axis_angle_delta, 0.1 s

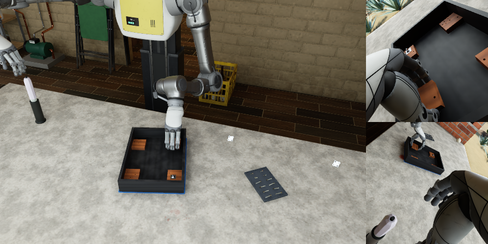R 586 -367 293, 0 0 -100, 17 98 0, 79, tips 11 4 134, 25 98 136, 6 99 136, -11 99 131. L 533 288 39, 0 0 -100, -96 -27 0, 46, tips 14 -22 134, 25 -83 135, 7 -85 135, -11 -86 131. Base. Camera 1455 643 863, -77 -25 -59, -31 95 0

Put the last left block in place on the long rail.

right position: 0.0 0.0 0.0; gripper: 7.9; thumb: -0.1 0.0 0.0; index: 0.0 0.0 0.0; middle: 0.0 0.0 0.0; ring: 0.0 0.0 0.0
left position: 0.0 0.1 -0.3; rotation: 0.07 -0.98 -0.17 0.2; gripper: 3.1; thumb: 0.0 -2.6 -0.7; index: -0.1 1.6 -0.2; middle: 0.0 0.7 -0.1; ring: 0.0 0.4 -0.1
base: 0.0 0.0 0.0
